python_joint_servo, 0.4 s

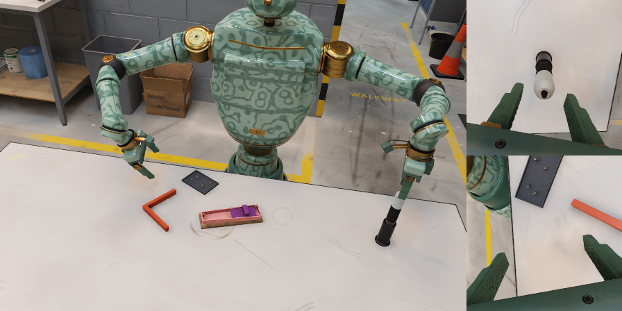R joints 60 70 -67 98 140 -105 -37, 379 -334 865, -34 41 -85, 94 13 -31, 98. L joints 83 70 -66 92 128 -123 -42, 480 454 987, -1 0 -100, -97 26 1, 54. Torso joints 300. Base. Camera 1409 75 1739, -79 -10 -61, -16 99 5
right.servo_j([1.054, 1.213, -1.167, 1.716, 2.449, -1.841, -0.638])
right.gripper.move(0.098)
left.servo_j([1.443, 1.226, -1.155, 1.614, 2.230, -2.150, -0.728])
left.gripper.move(0.054)
torso.move(0.300)
base.move(0.000, 0.000, 0.000)

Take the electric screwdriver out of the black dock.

left.servo_j([1.352, 1.230, -1.143, 1.623, 2.127, -2.027, -0.797])
